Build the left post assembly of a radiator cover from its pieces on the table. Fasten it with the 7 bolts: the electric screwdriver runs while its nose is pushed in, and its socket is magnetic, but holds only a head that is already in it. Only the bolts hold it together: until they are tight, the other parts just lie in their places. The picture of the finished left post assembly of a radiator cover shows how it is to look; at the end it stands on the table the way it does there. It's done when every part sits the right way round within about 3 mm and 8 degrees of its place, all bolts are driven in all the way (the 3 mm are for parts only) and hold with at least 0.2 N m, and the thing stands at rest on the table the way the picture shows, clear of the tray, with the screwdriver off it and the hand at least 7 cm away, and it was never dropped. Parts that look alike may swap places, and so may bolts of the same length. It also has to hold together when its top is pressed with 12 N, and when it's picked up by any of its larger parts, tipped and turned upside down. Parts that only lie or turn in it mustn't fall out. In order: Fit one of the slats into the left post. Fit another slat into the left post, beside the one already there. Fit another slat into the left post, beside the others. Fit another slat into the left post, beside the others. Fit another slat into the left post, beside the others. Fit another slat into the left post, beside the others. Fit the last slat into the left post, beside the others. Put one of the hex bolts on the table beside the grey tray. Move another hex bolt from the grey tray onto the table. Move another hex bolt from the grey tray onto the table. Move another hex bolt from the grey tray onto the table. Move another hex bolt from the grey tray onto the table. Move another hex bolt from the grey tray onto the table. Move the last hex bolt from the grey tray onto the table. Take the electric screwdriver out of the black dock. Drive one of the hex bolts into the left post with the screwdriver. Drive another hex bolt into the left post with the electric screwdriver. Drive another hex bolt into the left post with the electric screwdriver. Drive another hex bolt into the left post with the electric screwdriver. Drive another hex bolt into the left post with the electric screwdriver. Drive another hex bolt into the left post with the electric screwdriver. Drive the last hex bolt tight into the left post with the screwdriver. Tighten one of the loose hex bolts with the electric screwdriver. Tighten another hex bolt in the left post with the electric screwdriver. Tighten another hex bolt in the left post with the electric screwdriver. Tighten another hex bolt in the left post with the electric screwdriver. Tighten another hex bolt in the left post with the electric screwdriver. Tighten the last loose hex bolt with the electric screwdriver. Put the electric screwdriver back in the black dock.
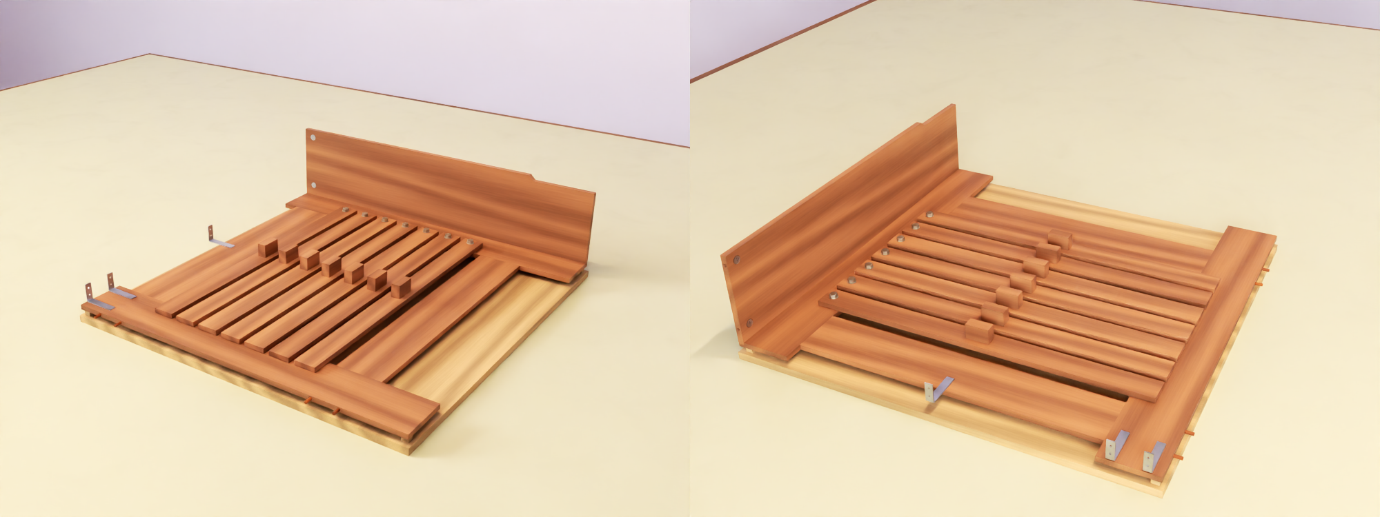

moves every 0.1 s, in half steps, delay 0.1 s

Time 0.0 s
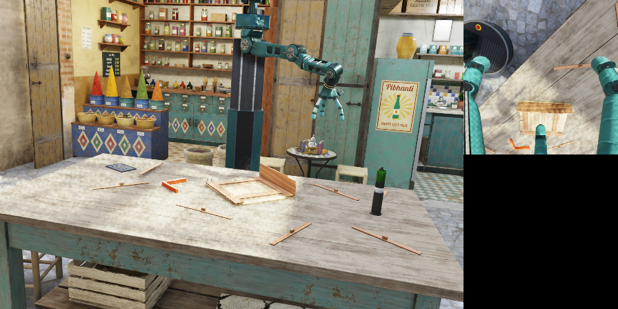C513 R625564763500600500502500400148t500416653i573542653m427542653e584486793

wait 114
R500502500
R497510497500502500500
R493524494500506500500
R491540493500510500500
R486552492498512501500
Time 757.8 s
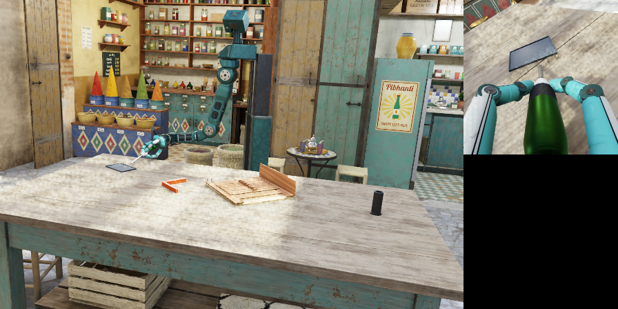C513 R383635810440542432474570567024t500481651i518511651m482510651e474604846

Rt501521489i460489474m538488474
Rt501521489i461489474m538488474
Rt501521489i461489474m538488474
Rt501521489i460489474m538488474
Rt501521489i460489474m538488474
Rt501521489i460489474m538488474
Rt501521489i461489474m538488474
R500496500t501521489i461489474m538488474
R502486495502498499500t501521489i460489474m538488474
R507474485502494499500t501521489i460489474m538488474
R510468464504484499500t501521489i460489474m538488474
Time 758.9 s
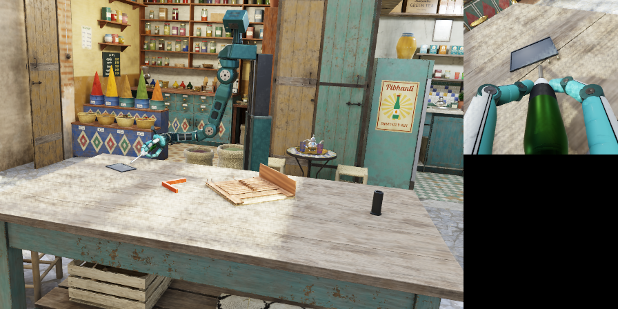C513 R384633808442543431473569567024t500481651i518511651m482510651e475604846

R515466441505474496500t501521489i460489474m538488474
R519468425509466495500t501521489i460489474m538488474
R528470413511460494500t501521489i460489474m538488474
R532470407511460496500t501521489i460489474m538488474
R537472405513460495500t501521489i460489474m538488474
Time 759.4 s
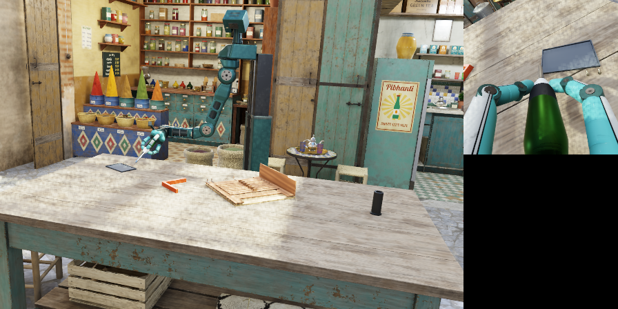C513 R390625787467551421455565561024t500481651i518511651m482510651e467602842

R544474405515460494500t501521489i460489474m538488474
R547476408515462494500t501521489i460489474m538488474
R551478408514464497500t501521489i460489474m538488474
R553478408514466497500t501521489i460489474m538488474
R555478412516470496500t501521489i460489474m538488474
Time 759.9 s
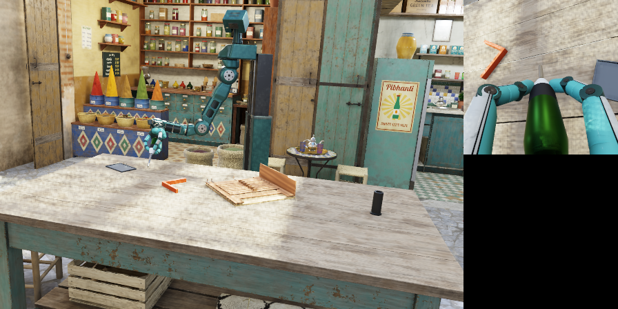C513 R403620764495562422440560552024t500481651i518511651m482510651e460599834

R554480416515472499500t501521489i460489474m538488474
R554480416513474500500t501521489i460489474m538488474
R556480415515476499500t501521489i460489474m539488474
R561482418515478501500t501521489i460489474m539488474
R568486419513480501500t501521489i460489474m538488474
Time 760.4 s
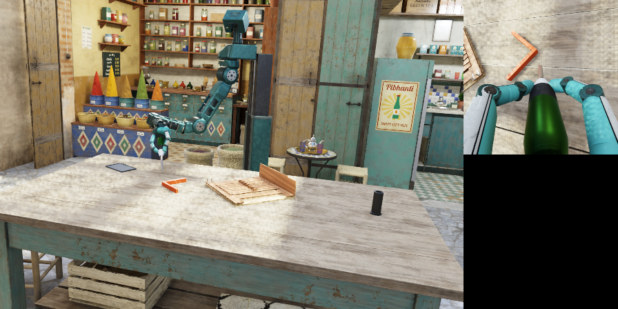C513 R418616741514573433428554544024t500481651i518511651m482510651e455594820

R575488419513482501500t501521489i460489474m538488474
R577484420516482503500t501521489i460489474m539488474
R580484428518482504500t501521489i460489474m539488473
R582484433518484504500t501521489i460489474m539488474
R587486442521484505500t501521489i460489474m538488474
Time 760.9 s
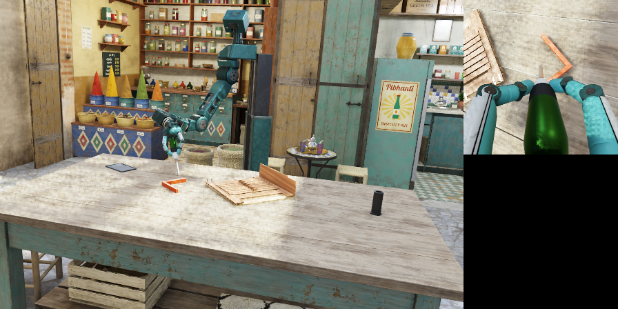C513 R439613720522583449420546539024t500481651i518511651m482510651e457588804

R592486449524486508500t501521489i460489474m539488474
R595488456525488510500t501521489i460489474m539487473
R597488462525488510500t501521489i460489474m539487473
R600484465524488513500t501521489i461489474m538488474
R603480466522490513500i461490474m538488474
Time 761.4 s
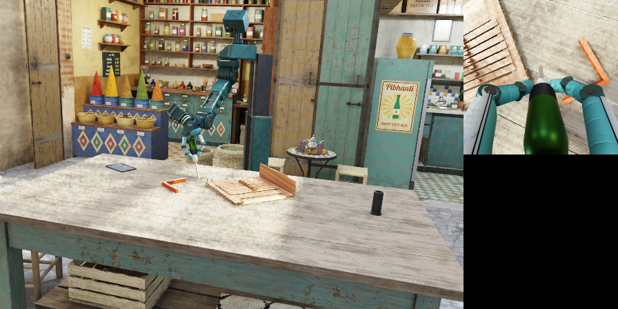C513 R464611708520594472412530537024t500481651i518511651m482510651e466582788

R605480472519492512500i460489474m538488473
R606482480517492511500t501521489i460489474m539487473
R606482486514490510500i460489474m539487473
R606482493510490509500t501521489i461490475m538488474
R607486496508488510500t501521489i461490475m538488474
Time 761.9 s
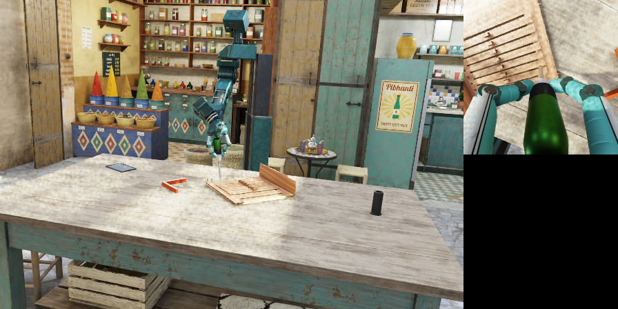C513 R493606702511599490407514533024t500481651i518511651m482510651e481575776

R609490500507488508500t501521489i460489474m538488474
R610488502505488507500t501521489i460489474m539487473
R608488505505488507500i460489474m539487473
R605488508504488505500t501521489i461490475m538488474
R603490513502488506500i461490474m538488474
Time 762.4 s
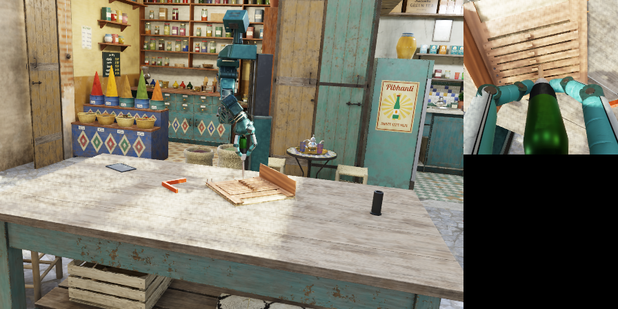C513 R525604703504600497402504522024t500481651i518511651m482510651e501570771

R600492523502488506500i460489474m538488473
R600494529501486504500i460489474m539487473
R590504531501488504500i461489474m538488473
R582512525500490504500i461490475m538488474
R563520521499492503500i461489475m538488474
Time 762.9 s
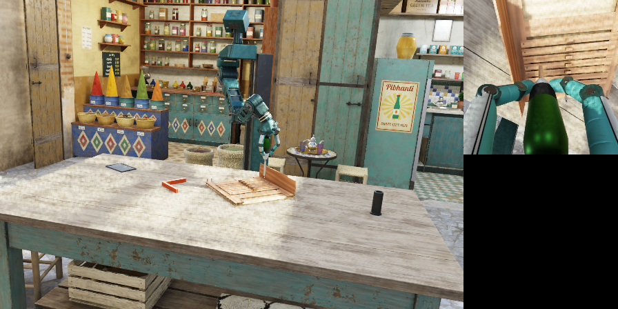C513 R550605710499600499401499511024t500481651i518511651m482510651e515568773

R547526517500494500500i460489474m539487473
R522528509t501521488i460489474m539487473
R508524504500498500500t501521488i461489474m538488473
R500514500i461490474m538488474
Rt501521489i461489475m538488474
